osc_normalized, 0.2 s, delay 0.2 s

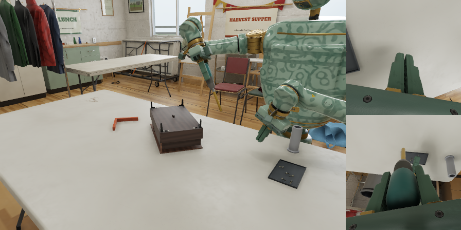R 491 -247 320, 8 51 -86, -95 -23 -23, 34. L 452 -26 106, -7 -36 -93, -23 -90 37, 2. Base. Camera 1269 240 515, -70 -61 -36, -65 76 -1

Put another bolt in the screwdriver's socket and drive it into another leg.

[-0.012, 0.009, 0.000, 0.020, 0.011, -0.015, 1.00, 0.031, -0.084, 0.067, -0.056, 0.178, 0.309, 1.00, 0.000, 0.000, 0.000]
